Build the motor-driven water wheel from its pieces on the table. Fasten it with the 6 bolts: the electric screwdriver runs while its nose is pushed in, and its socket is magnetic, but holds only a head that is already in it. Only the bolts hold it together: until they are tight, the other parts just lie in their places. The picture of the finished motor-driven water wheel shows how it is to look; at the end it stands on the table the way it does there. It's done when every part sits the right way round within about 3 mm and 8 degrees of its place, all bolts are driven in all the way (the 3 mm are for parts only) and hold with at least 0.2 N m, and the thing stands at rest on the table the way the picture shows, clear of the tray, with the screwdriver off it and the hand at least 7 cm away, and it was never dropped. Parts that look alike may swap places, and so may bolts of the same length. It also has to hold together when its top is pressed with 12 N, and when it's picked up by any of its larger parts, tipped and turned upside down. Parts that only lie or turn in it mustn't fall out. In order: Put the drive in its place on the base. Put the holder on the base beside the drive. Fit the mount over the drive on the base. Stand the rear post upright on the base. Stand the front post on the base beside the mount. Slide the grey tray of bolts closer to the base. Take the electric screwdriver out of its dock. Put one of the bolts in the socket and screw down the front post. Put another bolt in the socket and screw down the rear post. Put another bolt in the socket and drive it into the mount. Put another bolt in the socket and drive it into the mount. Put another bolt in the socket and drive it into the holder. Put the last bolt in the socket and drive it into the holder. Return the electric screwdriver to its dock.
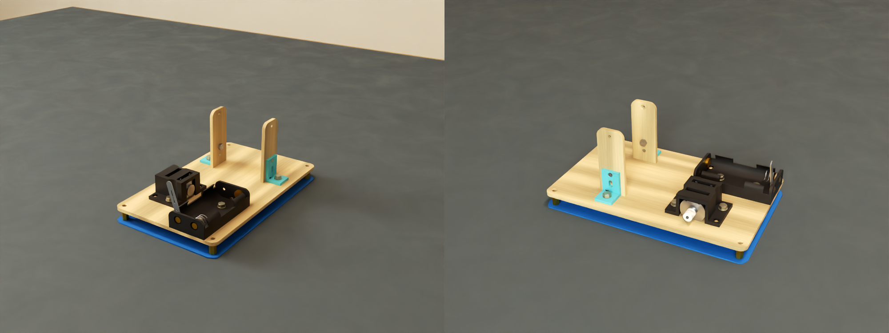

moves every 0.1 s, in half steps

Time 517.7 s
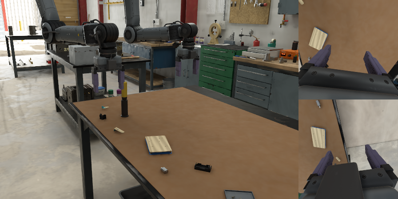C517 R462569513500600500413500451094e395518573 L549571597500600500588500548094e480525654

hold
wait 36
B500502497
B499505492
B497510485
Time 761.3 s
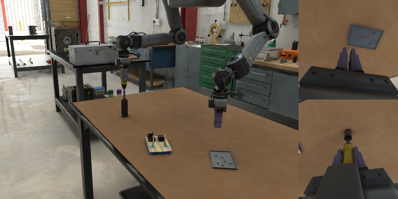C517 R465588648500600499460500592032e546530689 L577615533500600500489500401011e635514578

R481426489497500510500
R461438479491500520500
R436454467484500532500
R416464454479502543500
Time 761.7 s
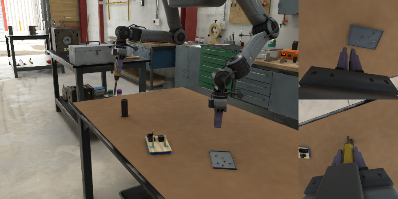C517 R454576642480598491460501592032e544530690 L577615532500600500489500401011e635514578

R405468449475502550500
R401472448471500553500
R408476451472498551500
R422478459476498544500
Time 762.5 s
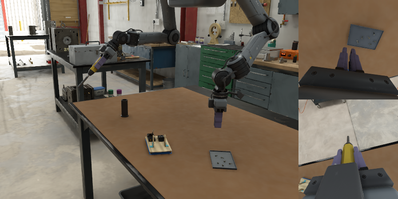C517 R427568627438571466458506590032e536531698 L577615533500600500489500401011e635514578

hold
R502500501
hold
R500498500
hold
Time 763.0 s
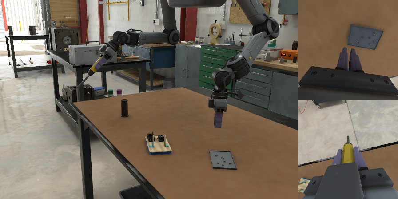C517 R427568627438571466457506590032e536531698 L577615533500600500489500401011e635514578

B501500502
B503499510
B506498522
B509497535
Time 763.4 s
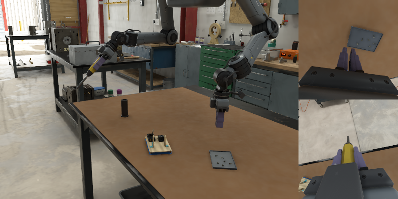C517 R426568621440571463453506588032e532531697 L580615533500600500493500400011e635514580

B513496545
B516496554
B518495562
B519495569
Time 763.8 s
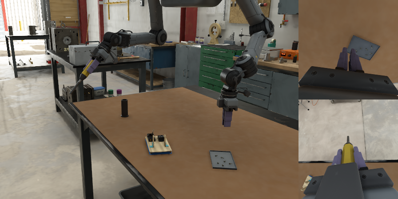C517 R422568595447571453438506579032e515531690 L589615536500600500511500401011e635514591

B520494573
B521494575
B521495575
B521495572
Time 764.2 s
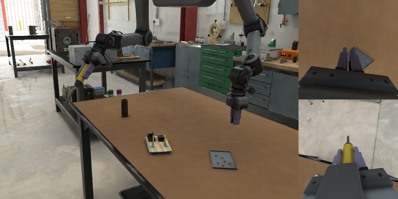C517 R423568566457571444424506565032e493531675 L599615542500600500531500405011e633514607

B520495568
B518495563
B515496555
B512496545
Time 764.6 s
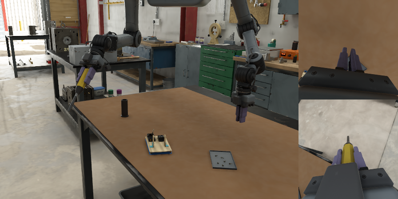C517 R431568535470571436412506547032e477531658 L608615549500600500550500414011e628514619

B509497534
B506498523
B503499511
hold
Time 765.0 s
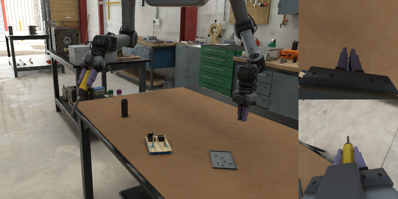C517 R434568527474571434409506542032e472531652 L610615552500600500555500417011e625514624

hold
hold
hold
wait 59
L499500498500500500503
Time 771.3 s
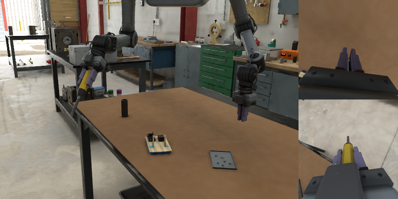C517 R434568528474571434409506542032e472531652 L610615552500600500555500417011e625514624

R511502502503500497500 L496504495500506500500
R526506505509500495500 L492508490500516500500
R547512510515502490500 L484512480502530499500
R566518515522502485500 L474518471503544501503
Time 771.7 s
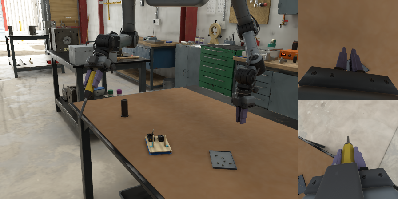C517 R442571530478578441410508543032e473531651 L607617549500600501540500408014e628515620

R584522519528500483500 L468522461501554502496
R595524524533500481500 L465524458503560501500
R598528531536502482500 L463524459503562501500
R595528536537500484500 L462524457501564502500
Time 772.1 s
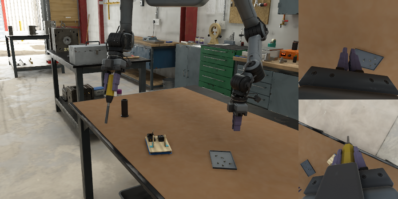C517 R463577536489592463411508546032e469532646 L599623539500600502495502400009e633519604

R594530543537500486500 L465524458503564501500
R594528543538500488500 L466522455503562501500
R582526541537498490500 L463522454501562504500e489514427
R573524540533498492500 L464522456501564504500
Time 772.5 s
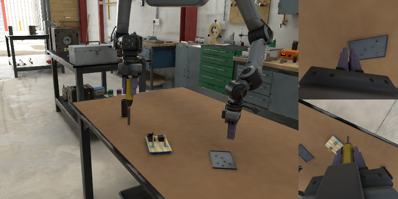C517 R482583545498599490412502547032e463533638 L591628529500600503448503415009e633522586

R555518531524500495500 L465520458503564503500
R534510517514500497500 L464518456503564501500
R514504508507500497500 L461516455501562504500
L463516459501562504500
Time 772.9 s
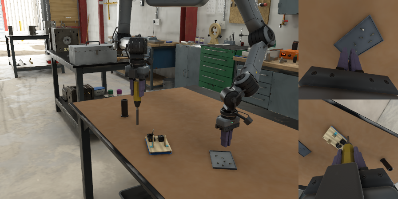C517 R488585549500600500412500547032e465534635 L583632520500600505414503450009e628523569

L463516459503564503500
R500498500 L462514457503562503500
L466514462501554504500
L473518470501546504500
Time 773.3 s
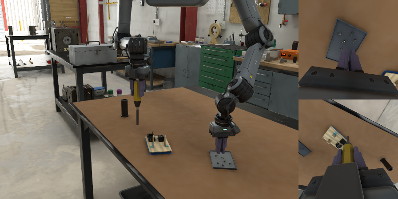C517 R488585549500600500412500547032e465534635 L575636511500600507400501492009e620523555

L481524479501532504500
L488526485501518502500
L496522495500508500500
L500514500
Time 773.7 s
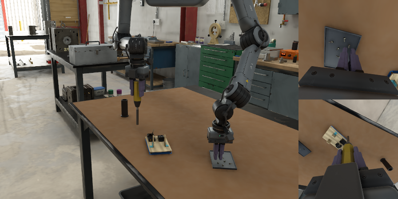C517 R488585549500600500412500547032e465534635 L573641508501600507400500505009e613523549

L502508499
L500502500
hold
hold
hold
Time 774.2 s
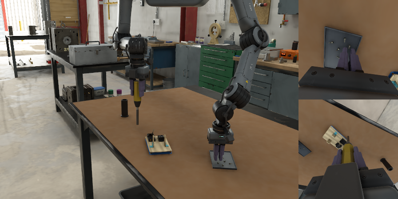C517 R488585549500600500412500547032e466534635 L573642508500600507400500505009e612524549

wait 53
L500500500500502500500
L500502500
L499506503500504500500
L499510503500506500500
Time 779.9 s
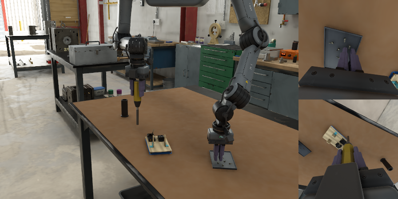C517 R488585549500600500412500547032e466534635 L573642509501600507400500507009e612524549

L499512503500506500500
L498510501
L498508501
L500506500
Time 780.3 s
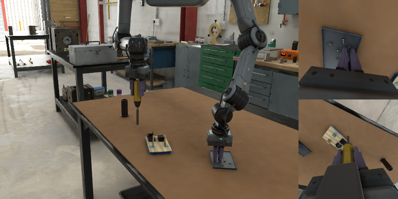C517 R488585549500600500412500547032e466534635 L573645509501600507400500510009e610524548

hold
hold
L500502500500500500491
hold
hold
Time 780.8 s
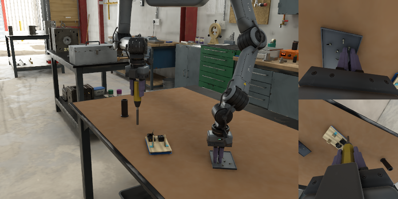C517 R488585549500600500412500547032e466533635 L573645509501600507400500510004e610524548

hold
hold
hold
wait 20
R502498499 L500498500
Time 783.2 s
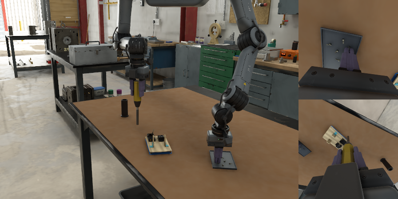C517 R488585549500600500412500547032e466534635 L573645509501600507400500510002e610524548

R508498499502498499500 L500492500
R517496500502496499500 L500482500499500503500e518500513
R528496500499492498500 L499472503497502503500
R535496502499490498500 L491472510495508508500
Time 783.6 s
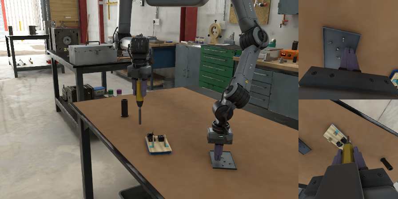C517 R492585549501600500410500544032e466533634 L573641509500600506401499510002e614524550

R541496501501488497500 L477478519489514517500
R542496499501486497500 L465488533482520526500
R547496499501486497500 L455498545475528535500
R548496501499486498500 L448504554468534540500
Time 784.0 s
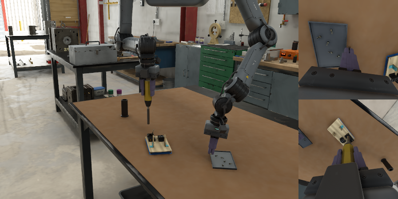C517 R502584549502600501406502534032e468534631 L566638516481598495405483527002e625522558

R546496502499486498500 L444502556463534542500
R542498503499486498500 L443498558460532541500
R542496503500484500500 L445494557457532538500
R542496503500484500500 L447490557453530535500
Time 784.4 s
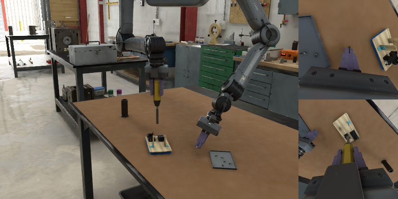C517 R511584550503600501403502523032e470534629 L553638529450583477423470556002e631521568

R543498505500486500500 L449486556451526534500
R543498507500486500500 L447484559448524533500
R543498505500484500500 L447482557445522530500
R542498503498484501500 L450480553446518527500
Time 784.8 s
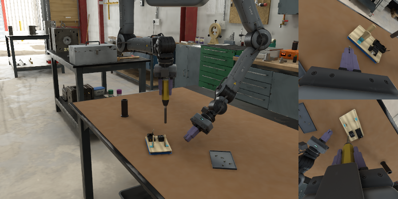C517 R521584551502600501401502512032e472534626 L542634542427556461443480580002e625526579

R543498505498484501500 L455476551450514526500
R541498506499486503500 L464476546458510520500
R536500504499486503500 L475476531471506513500
R530500501500488500500 L486480514482502509500
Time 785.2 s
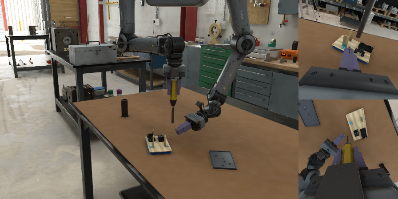C517 R530584552500600500400500500032e474534622 L534628552417531454451499587002e613531587

R523498500500492500500 L494488502
R513498499 L496494501
R504498499
R500498500
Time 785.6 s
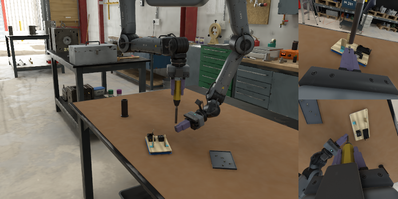C517 R533584552500600500400500497032e476534620 L533627552416528453451501587002e612531588

hold
hold
hold
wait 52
R502504499
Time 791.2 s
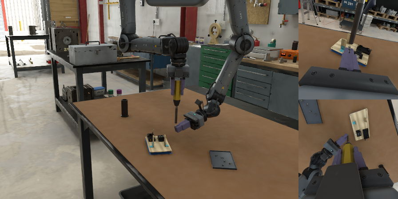C517 R533585552500600500400500497032e475534621 L533627552416528453451501587002e612531588

R501510497
R501510497 L500498500
R500508500
R500506500500502500500
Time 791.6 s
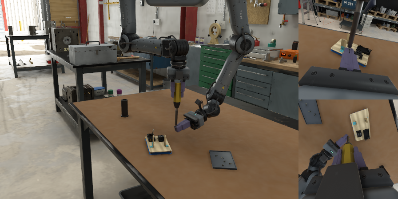C517 R533587552500600500400500497032e476534621 L533626552416528453451501587002e613531588

R499504498500504500500
R499504498500516500500
R499502498500532500500
R500502500500542500500
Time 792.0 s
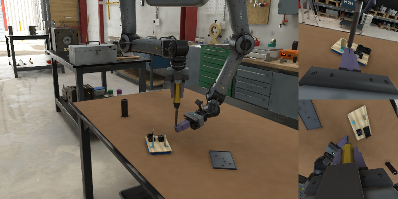C517 R533587551500600501401500514032e476534620 L533627552416528453451501587002e613531588

R501502502500544500500
R501502502500542500500
R499502503500542500500
R499502503500544500500
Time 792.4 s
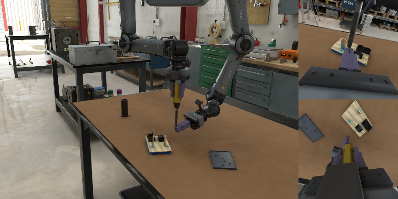C517 R533587552500600500411500546032e476534619 L533627552416528453451501587002e613531588

R499502503500544500500
R498502501500542500500
R499502498500542500500
R499502498500544500500
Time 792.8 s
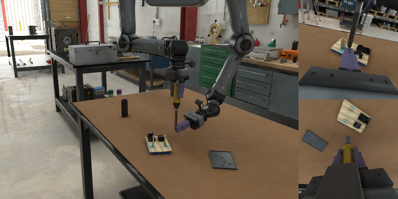C517 R533587552500600500431500573032e476534618 L533627552416528453451501587002e613531588

R502500499500544500500
R502502499500544500500
R502502499500542500500
R500502500500542500500
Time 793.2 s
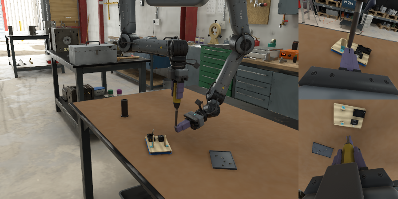C517 R533587552500600500459500591032e476533616 L533627552416528453451501587002e613531588

R500502500499544498500
R500502500499544498500
R500502500500542500500
R500502500500542500500
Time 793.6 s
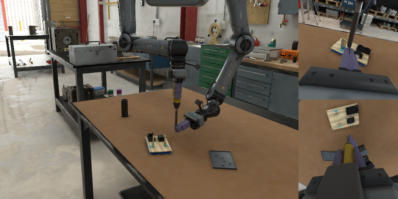C517 R533587552500600500492500600032e476533614 L533627552416528453451501587002e613531588

R500502500500542500500
R500504500500528500500
R500504500499508498500
hold
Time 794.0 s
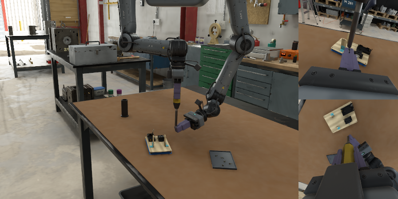C517 R533588552500600500508500600032e477533613 L533627552416528453451501587002e613531588

R500502500500498500500
hold
R500502500
hold
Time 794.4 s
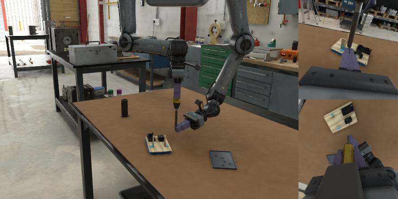C517 R533588552500600500508500600032e477533613 L533627552416528453451501587002e613531588

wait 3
R500502500
R500500500
hold
R499500498
